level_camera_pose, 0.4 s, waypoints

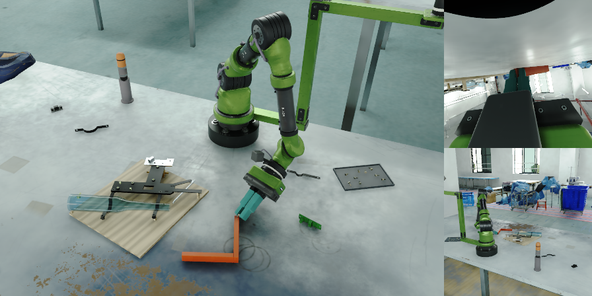R 51 767 747, -60 53 -60, 71 0 -71, 6. Camera 787, 0 60 80, 100 0 0
R513692437440553440571500429006

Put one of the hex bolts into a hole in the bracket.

R513688437440553440571500429000
